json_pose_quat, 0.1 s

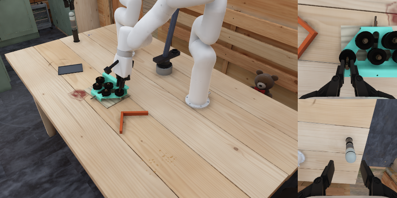R 237 -725 269, 0 0 -100, 9 -100 0, 62. L 349 55 94, 25 3 -97, 10 -100 -1, 13. Camera 890 962 810, -49 -61 -62, -78 62 0
{"right": {"position": [0.237, -0.725, 0.269], "rotation": [0.002, -0.999, -0.045, -0.001], "gripper": 0.062}, "left": {"position": [0.349, 0.055, 0.094], "rotation": [0.011, -0.991, -0.047, -0.125], "gripper": 0.013}}

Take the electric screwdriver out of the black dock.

{"left": {"position": [0.350, 0.056, 0.095], "rotation": [0.009, -0.993, -0.047, -0.104], "gripper": 0.000}}
